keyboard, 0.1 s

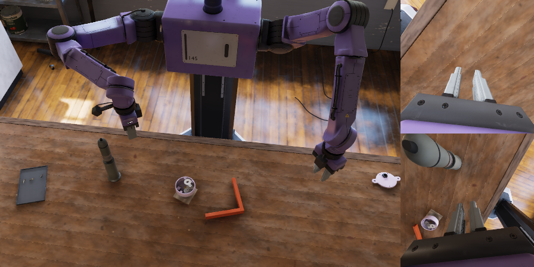R -236 986 781, 1 100 -1, -38 1 92, 15. L 407 1068 671, -1 100 0, 50 0 -86, 28. Base. Camera 1923, 0 79 62, 100 0 0

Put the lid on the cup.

L> d22 q2 z10
